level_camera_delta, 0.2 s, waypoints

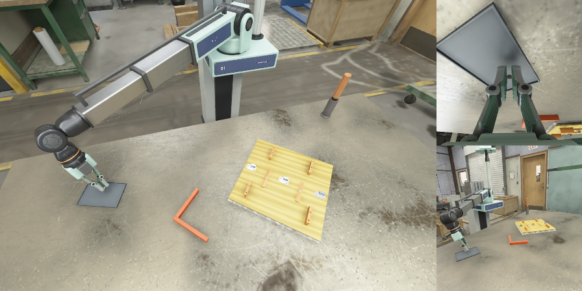R -426 639 342, 27 95 -16, 53 -1 85, 7. Base. Camera 670, -1 77 64, 100 1 0

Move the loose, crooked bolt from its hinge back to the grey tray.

R500506500500500500501
